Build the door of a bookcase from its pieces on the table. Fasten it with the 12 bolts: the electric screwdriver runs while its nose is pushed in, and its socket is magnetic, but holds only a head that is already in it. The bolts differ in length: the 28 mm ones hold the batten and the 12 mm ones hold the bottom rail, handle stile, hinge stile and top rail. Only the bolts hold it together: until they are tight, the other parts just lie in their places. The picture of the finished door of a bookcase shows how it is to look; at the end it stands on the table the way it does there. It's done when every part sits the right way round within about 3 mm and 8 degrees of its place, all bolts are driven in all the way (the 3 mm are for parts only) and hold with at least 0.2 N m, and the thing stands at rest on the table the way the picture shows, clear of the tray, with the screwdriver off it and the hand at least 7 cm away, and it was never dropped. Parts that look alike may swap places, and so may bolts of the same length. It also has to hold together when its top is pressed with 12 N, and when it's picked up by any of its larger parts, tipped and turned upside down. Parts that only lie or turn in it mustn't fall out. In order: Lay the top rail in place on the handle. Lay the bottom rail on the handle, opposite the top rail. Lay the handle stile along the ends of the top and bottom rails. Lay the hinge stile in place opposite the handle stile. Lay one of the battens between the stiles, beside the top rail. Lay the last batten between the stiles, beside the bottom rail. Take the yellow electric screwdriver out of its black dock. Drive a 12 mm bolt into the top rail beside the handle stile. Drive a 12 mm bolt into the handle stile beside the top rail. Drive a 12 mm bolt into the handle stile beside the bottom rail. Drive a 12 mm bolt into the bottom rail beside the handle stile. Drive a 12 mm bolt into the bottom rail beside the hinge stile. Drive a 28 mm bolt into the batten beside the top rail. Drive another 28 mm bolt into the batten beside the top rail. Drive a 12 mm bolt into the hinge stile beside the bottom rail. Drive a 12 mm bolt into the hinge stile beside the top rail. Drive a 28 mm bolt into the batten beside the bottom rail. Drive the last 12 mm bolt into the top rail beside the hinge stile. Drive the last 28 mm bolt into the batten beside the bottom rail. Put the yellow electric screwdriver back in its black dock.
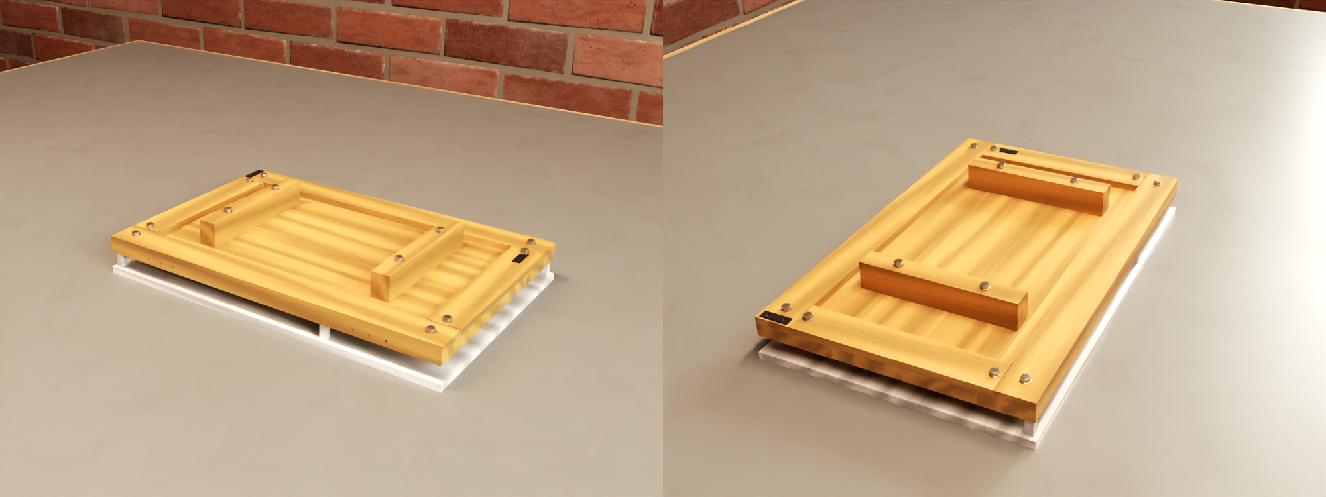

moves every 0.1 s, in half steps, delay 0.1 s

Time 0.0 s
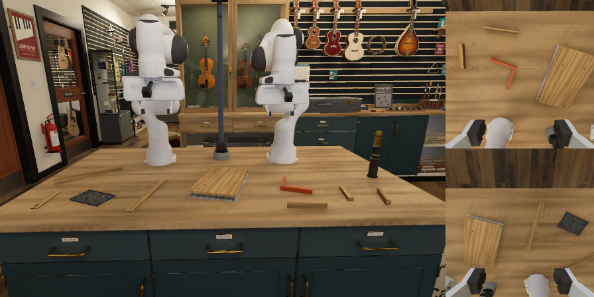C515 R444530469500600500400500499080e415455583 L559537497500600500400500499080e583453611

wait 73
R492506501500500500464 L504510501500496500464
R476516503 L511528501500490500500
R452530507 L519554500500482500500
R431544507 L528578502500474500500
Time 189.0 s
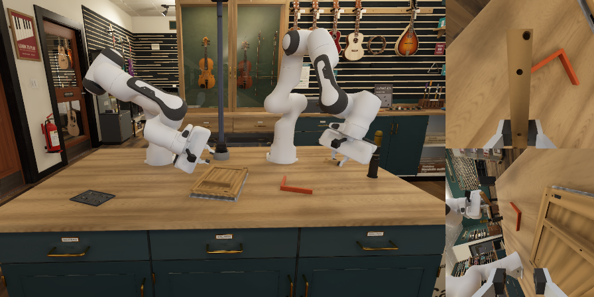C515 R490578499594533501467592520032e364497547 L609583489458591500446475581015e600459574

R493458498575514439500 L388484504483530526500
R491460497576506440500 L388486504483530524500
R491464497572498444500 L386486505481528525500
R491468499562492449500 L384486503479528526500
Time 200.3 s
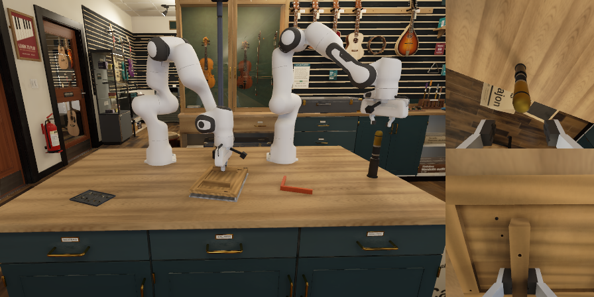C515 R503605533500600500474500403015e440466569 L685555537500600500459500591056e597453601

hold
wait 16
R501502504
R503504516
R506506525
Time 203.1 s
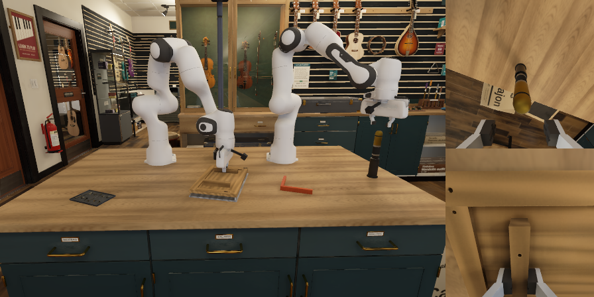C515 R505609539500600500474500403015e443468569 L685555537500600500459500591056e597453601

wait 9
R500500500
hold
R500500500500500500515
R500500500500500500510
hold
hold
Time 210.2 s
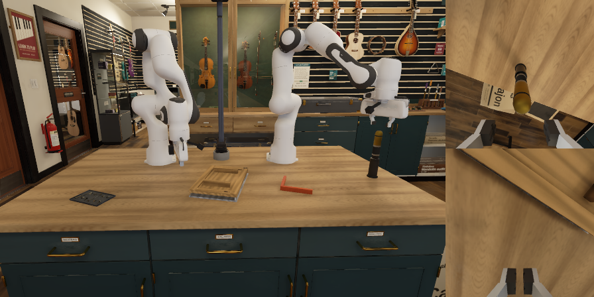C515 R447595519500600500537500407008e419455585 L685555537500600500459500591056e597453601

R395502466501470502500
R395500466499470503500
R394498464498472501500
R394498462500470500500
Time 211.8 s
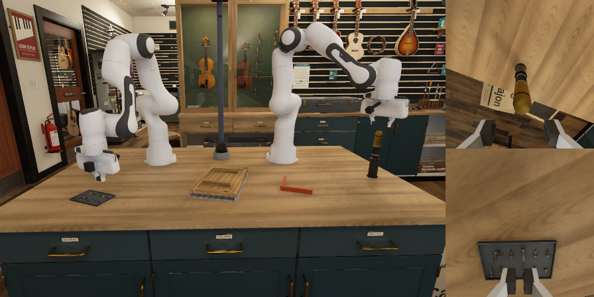C515 R373603495500600500592500460008e397464563 L685555537500600500459500591056e597453601

R497500497500500500500
R499500498
hold
hold
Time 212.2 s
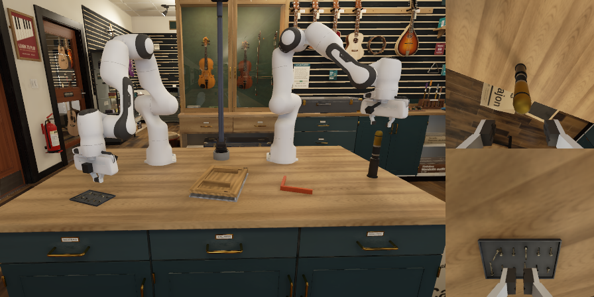C515 R372604495500600500592500461008e396465563 L685555537500600500459500591056e597453601

hold
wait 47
R508504498 L501510502
R519514494500498500500 L504528505
R531522490 L504542507
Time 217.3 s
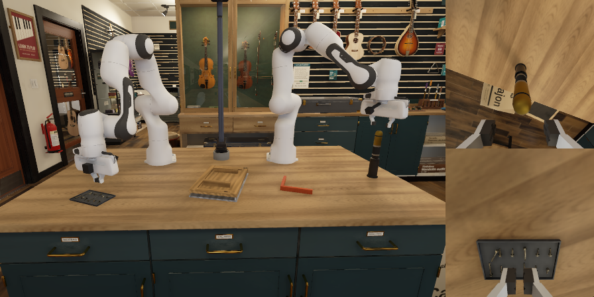C515 R374605494500600500592500461008e397465562 L685557537500600500459500591056e598453600

R534526489500498500500 L502546506
R530522488 L499546504
R521514493 L500546500
R510506497 L500538500
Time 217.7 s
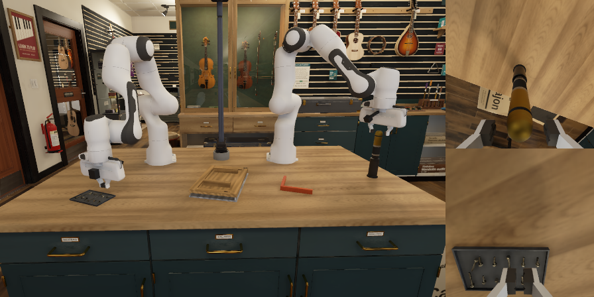C515 R380609492500600500593500462008e398468558 L685568538500600500459500591056e603454597

R504502499 L500528500
L500514500500500500460
L500506500500500500460
R500500500 L500502500500500500460
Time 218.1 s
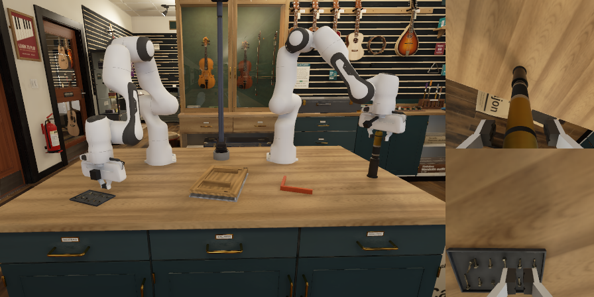C515 R380610492500600500593500462008e398468557 L685571538500600500459500591046e605455595

L500500500500500500460
L500500500500500500468
hold
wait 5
Re465502509
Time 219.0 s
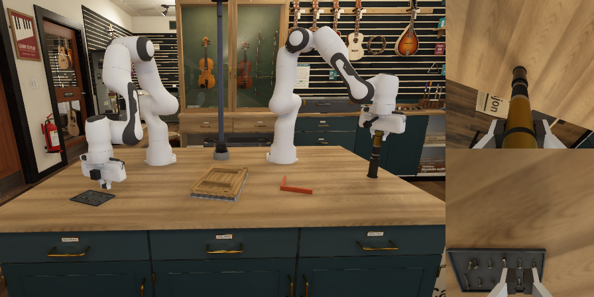C515 R381610492500600500593500462008e398468557 L685571538500600500459500591031e605455595

hold
hold
R502500499 L500500500
hold
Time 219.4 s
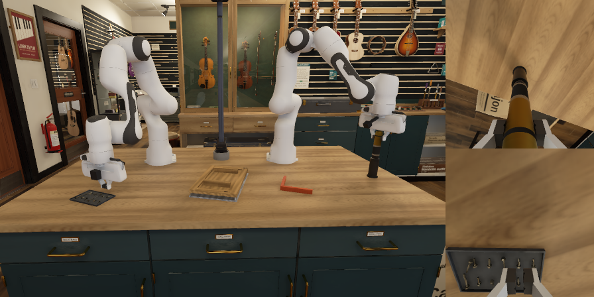C515 R380610492500600500593500462008e394468558 L685571538500600500459500591031e605455595

hold
R500500500
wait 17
R499502498500500500503 L500496500
R498512494500502500500 L500480500
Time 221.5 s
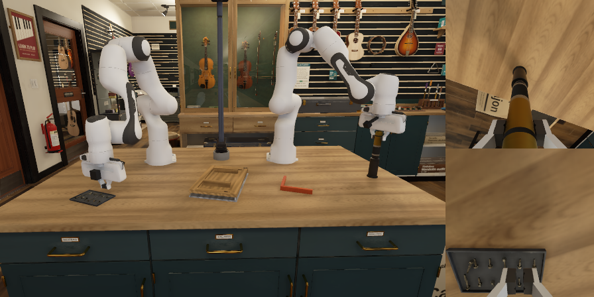C515 R380610492500600500593500462008e393468558 L685571538500600500459500591031e605455595

R495522491500504500500 L500460500
R496526493 L502438499
R498526494500502500500 L500428500
R501520496 L500422500
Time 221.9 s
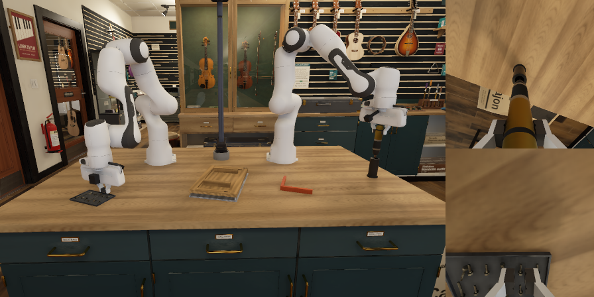C515 R380615490500600501592500460011e392472554 L685558538500600500459500591031e600453600

R499512498 L500424500
R500504500 L500426500
L495430497
L473448496
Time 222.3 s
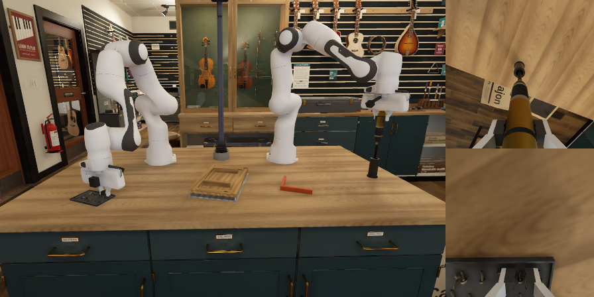C515 R380616490500600500592500460011e391473553 L685544538500600500459500591031e594453605

L450468495
L444484495
L452490494
L465494494
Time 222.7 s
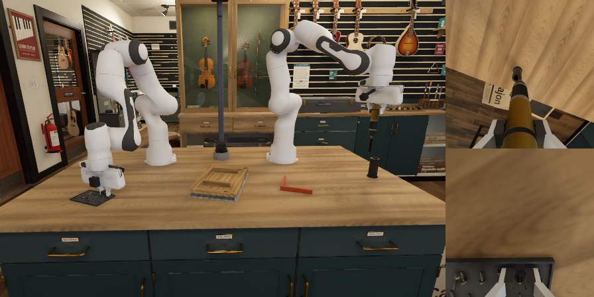C515 R380616490500600500592500460011e392473553 L674540537500600500459500591031e586453611

L480494498
L491496499
hold
L500498500
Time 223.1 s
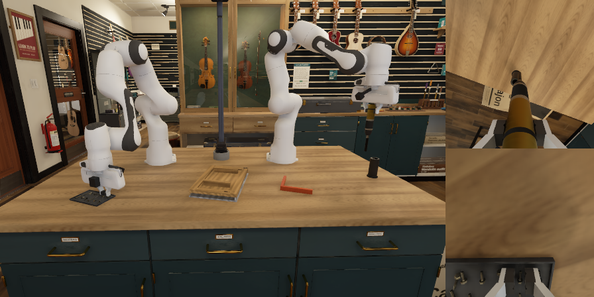C515 R380616490500600500592500460011e392473553 L672540536500600500459500591031e585453612

hold
Re465504509 Le526502530
R500502500
hold
R502502499
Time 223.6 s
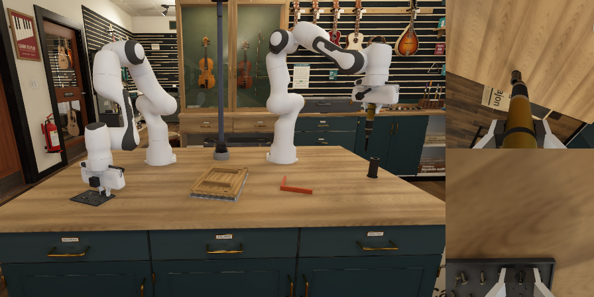C515 R380617490500600500592500460011e387473554 L672540536500600500459500591031e588454615

R498502501
R500502500
R500502500
R500502500
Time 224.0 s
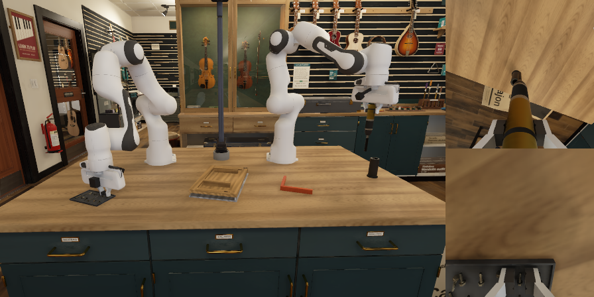C515 R380617490500600500592500460011e387474554 L672540536500600500459500591031e588454616

R500504500
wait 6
R500500500
R500498500
hold
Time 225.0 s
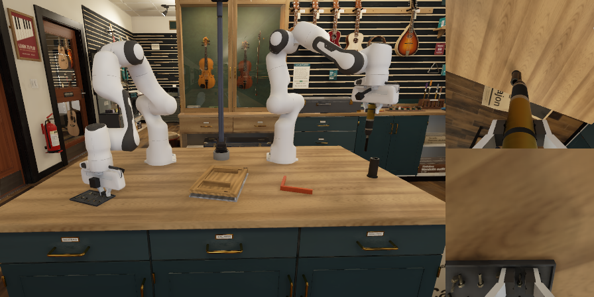C515 R380617490500600500592500460011e387474553 L672540536500600500459500591031e588454616

hold
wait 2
Re479502507
R500500500500500500489
R498500501
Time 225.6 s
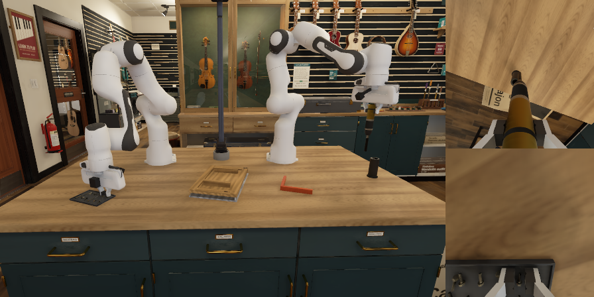C515 R380617490500600500592500460011e385474554 L672540536500600500459500591031e588454616

hold
R498500501
hold
hold
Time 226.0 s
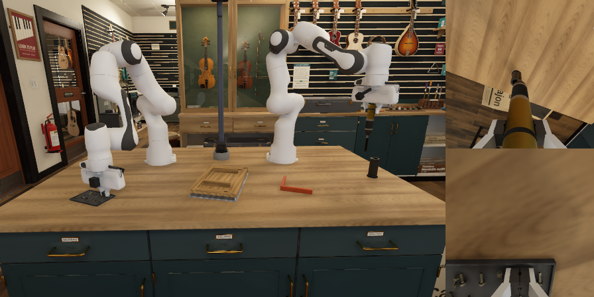C515 R380617490500600500592500460001e384474555 L672540536500600500459500591031e588454616

hold
hold
hold
hold
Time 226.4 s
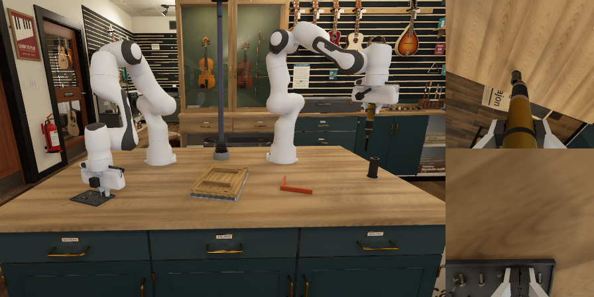C515 R380617490500600500592500460002e384474555 L672540536500600500459500591031e588454616

hold
Re490502503
hold
hold
hold
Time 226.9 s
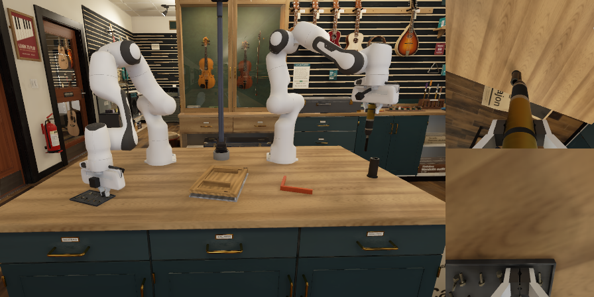C515 R380617490500600500592500460002e383474555 L672540536500600500459500591031e588454616

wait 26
R502494499500502500500 L495496497
R505478503501510497500 L479490492
R513464507504524492500 L457482482
R527458512510550484500 L430476472
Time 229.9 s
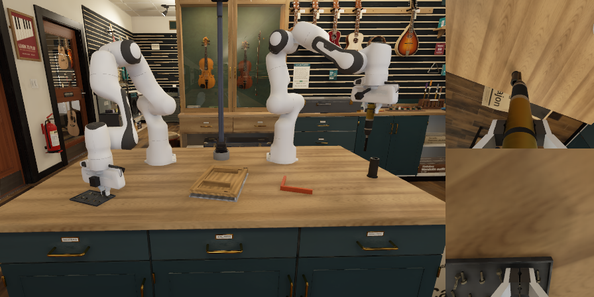C515 R381613491503600501588498452002e384471558 L667538535500600500458500591031e586454617

R543460518516574478500 L411474465
R550464520522584476500 L402478462
R552468524528586474500 L399482460
R553470523535586476500 L397486459
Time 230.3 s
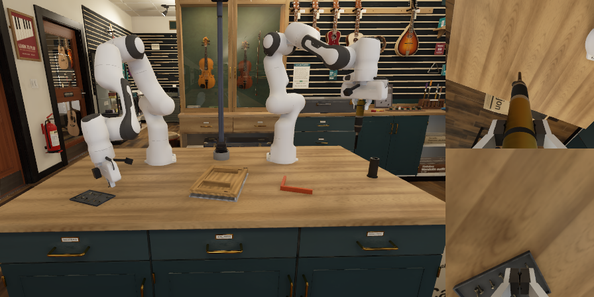C515 R391605495522597508545497411002e387466565 L647534527500600500458500591031e580456624

R553470521540586479500 L396486457e481506514
R555472520542584480500 L396490457
R553476523546580481500 L399494459
R556478524551578484500 L399498460
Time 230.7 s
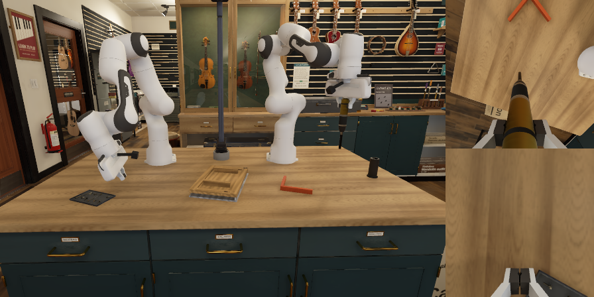C515 R402599500543589516485525404002e391464567 L625532518500600500458500591031e578457626

R556478524557576486500 L396498464
R555480522561572487500 L394500469
R555482522565570488500 L395500472e492502501
R555482522568566489500 L395498479
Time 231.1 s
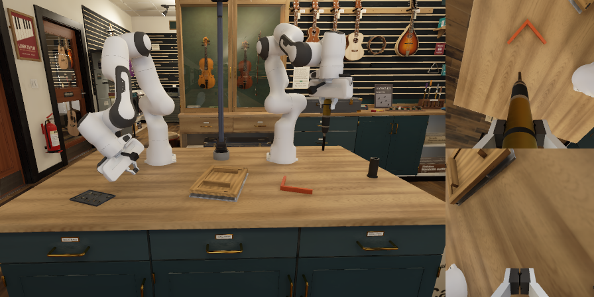C515 R414595505562575523444563446002e392463567 L603532511500600500458500591031e577457627

R555482522571562492500 L393496486
R555482522575558493500 L391496493
R555482522580554494500 L392496496
R555480522582550495500 L391496499
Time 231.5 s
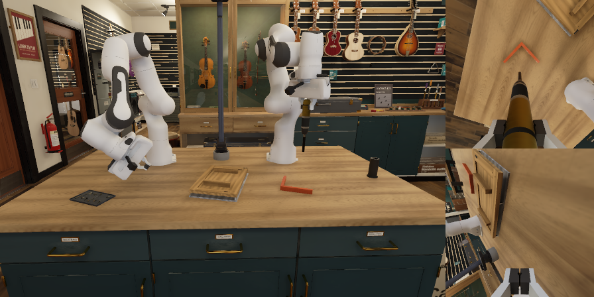C515 R425591509575559528437577505002e392464565 L582532510500600500458500591031e576457628

R554480525583544497500 L391496501e494502500
R554482525585540498500 L390494505
R552482524585536498500 L391492507
R549484522583528497500 L390494510
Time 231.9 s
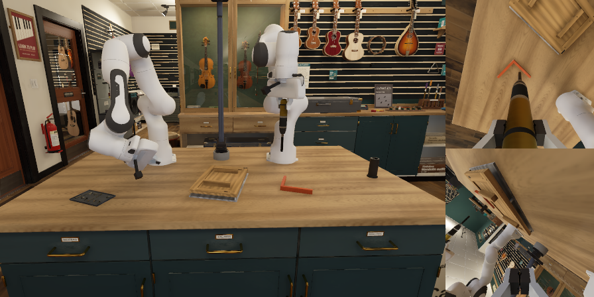C515 R436587514586539532450553569002e391466562 L559531510500600500458500591031e575458628

R542484520575522497500 L388494510
R534488514563516499500 L390494510e492496482
R526490511546510500500 L391492507
R519494507529504499500 L390494505
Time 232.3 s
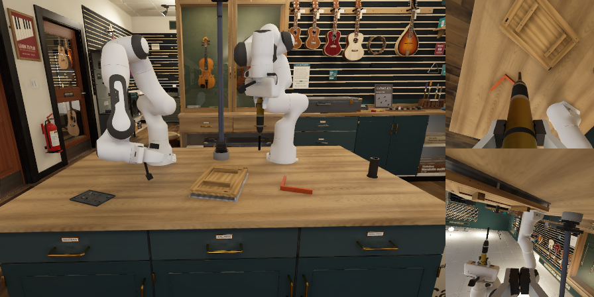C515 R445584518592521534463510592002e391469558 L536530513500600500458500591031e574457624

R511498503516502499500 L389494508
L388494512
L388494512
L390494510e491496444
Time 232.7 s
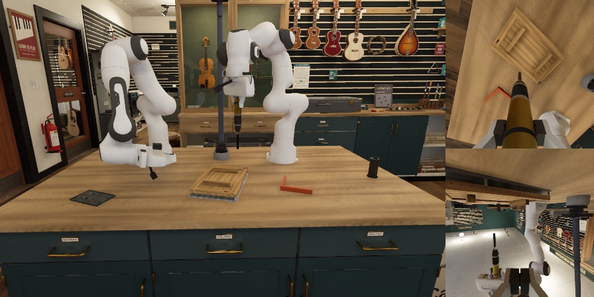C515 R447584518592517535465500594002e390470557 L512529515500600500458500591031e573455614

L391494507
L392492509
L394492510
L392492511
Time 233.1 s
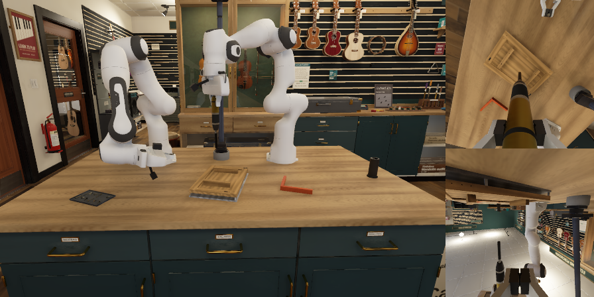C515 R447584518592517535465500594002e391470557 L489528518501600500458500591031e574455598

L390492510
L390492510
L392494509
L396498510
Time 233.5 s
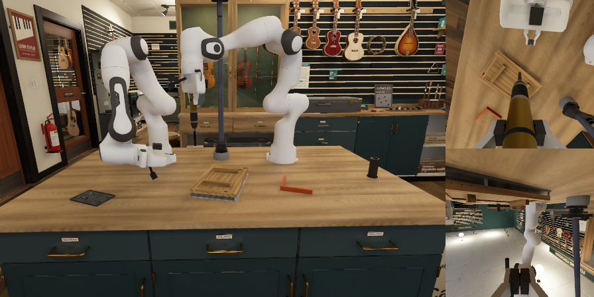C515 R447584518592517535465500594002e391470557 L463526520500600500458500591031e571463571

L406500507
L425506501
L448512495
R500498500 L475516493
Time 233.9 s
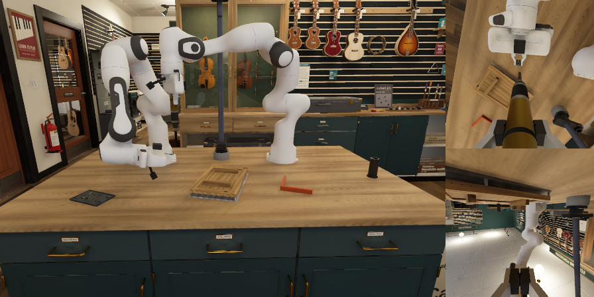C515 R447584518592517535465500594002e391470557 L447527521500600501458500591031e559473561

L492512494
L501504496
hold
hold
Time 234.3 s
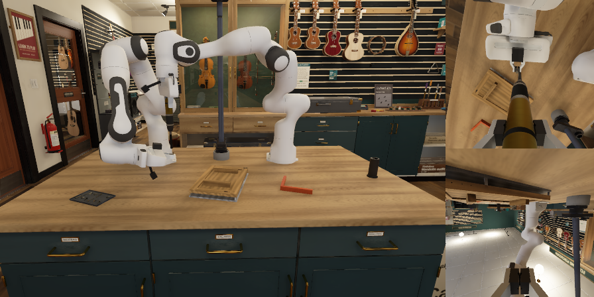C515 R447583518592517535465500594002e391470557 L445530520500600500459499591031e559474560

hold
L500498500
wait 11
L505504496
L510514491
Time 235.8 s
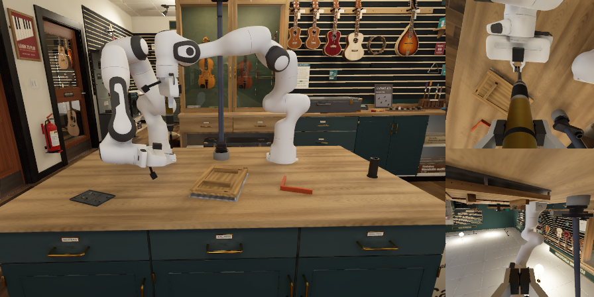C515 R447583518592517535465500594002e391470557 L446530520499600500459500591031e559474560

L512518490
L506516494
L501512497
L502508499
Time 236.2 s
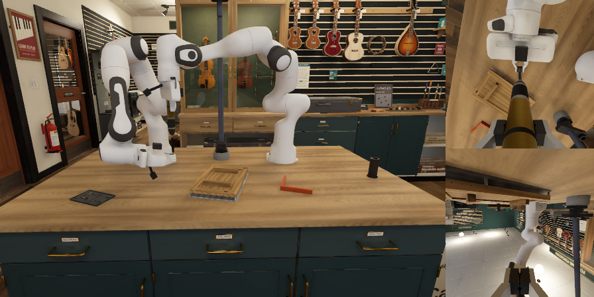C515 R447583518592517535465500594002e391470557 L447534518499600500459499591031e560474560

L502504499
L500502500
hold
hold
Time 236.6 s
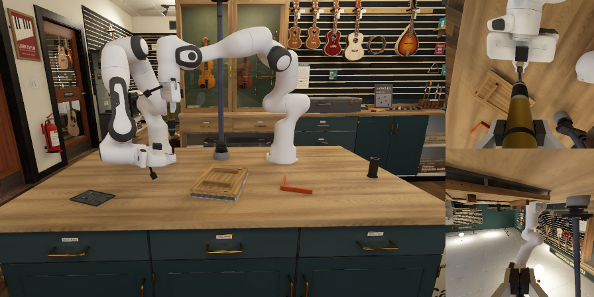C515 R447584518592517535465500594002e391470557 L447534518499600500459499591031e560474560

hold
Le493494513
hold
hold
hold
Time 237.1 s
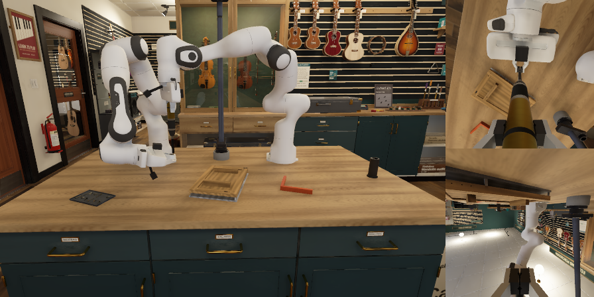C515 R447584518592517535465500594002e391470557 L447534518500600500459499591031e559473561

hold
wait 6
L500506500
L500512500
L500512500
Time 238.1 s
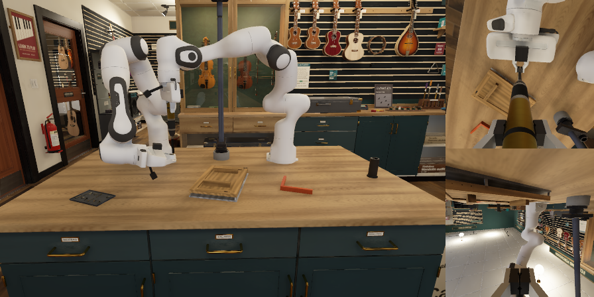C515 R447584518592517535465500594002e391470557 L447535518499600500459499591031e559473561

L500510500
R500496500 L500510500
L500508500
L502502499
